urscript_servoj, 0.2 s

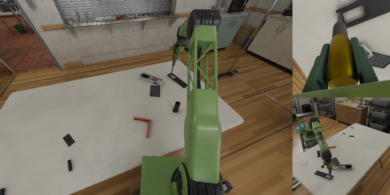R joints 4 53 64 7 68 51, 1049 -48 182, -7 13 -99, -86 -51 -1, 34. Torso joints 587. Base. Head 2 48. Camera 19 197 747, 67 2 -74, 3 -100 0
servoj([0.0776, 0.9216, 1.1177, 0.1259, 1.1909, 0.8953])
rq_move(171)
set_torso([0.587])
set_base([0.000, 0.000, 0.0000])
set_head([0.0336, 0.8361])

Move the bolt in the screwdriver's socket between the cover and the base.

servoj([0.0777, 0.9197, 1.1222, 0.1258, 1.1878, 0.8947])
rq_move(255)
